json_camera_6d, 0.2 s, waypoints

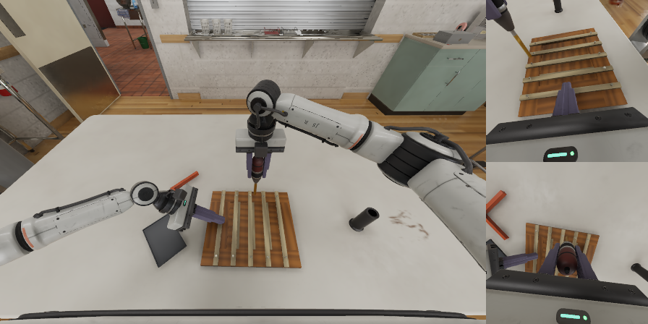R 46 38 539, 0 67 74, 100 -1 0, 37. L -80 204 569, 72 47 52, -1 75 -66, 0. Base. Head 0 48. Camera 592, 0 -67 -74
{"right": {"position": [0.046, 0.038, 0.539], "rotation": [-0.008, -0.741, 0.671, 1.000, -0.009, 0.002], "gripper": 0.037}, "left": {"position": [-0.080, 0.204, 0.569], "rotation": [0.697, -0.468, -0.543, -0.011, 0.750, -0.661], "gripper": 0.000}, "base": [0.000, 0.000, 0.000], "head": [-0.001, 0.838]}

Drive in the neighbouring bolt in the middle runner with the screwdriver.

{"right": {"position": [0.031, 0.040, 0.544], "rotation": [-0.007, -0.743, 0.669, 1.000, -0.006, 0.004], "gripper": 0.000}, "left": {"position": [-0.082, 0.210, 0.573], "rotation": [0.707, -0.465, -0.533, -0.012, 0.746, -0.666], "gripper": 0.000}, "base": [0.000, 0.000, 0.000], "head": [-0.002, 0.838]}
